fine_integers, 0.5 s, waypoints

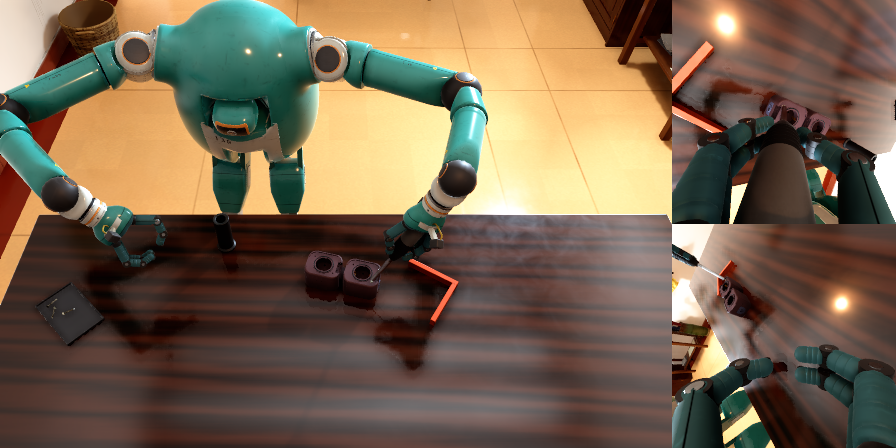R 498 -145 912, 7 70 -71, 59 -60 -54, 20, tips 0 -19 130, 12 18 131, -12 18 131. L 502 393 931, 7 -41 -91, 16 -90 42, 24, tips 0 21 145, 12 -19 146, -12 -22 147. Base. Camera 1255 255 1935, -64 0 -77, -1 100 1
49782,-14524,91188,-22825,-7140,-3860,2021,0,-1919,12964,1152,1822,13055,-1151,1802,13091,50164,39253,93094,27039,2396,485,2384,0,2068,14491,1151,-1873,14629,-1152,-2178,14694,0,0,0

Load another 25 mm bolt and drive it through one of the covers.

49775,-14624,91303,-23051,-6671,-3611,2007,0,-1916,12966,1151,1754,13084,-1152,1737,13092,50633,39245,94195,27082,2266,-49,837,0,258,13772,1151,-486,14158,-1151,-478,14094,4,6,0
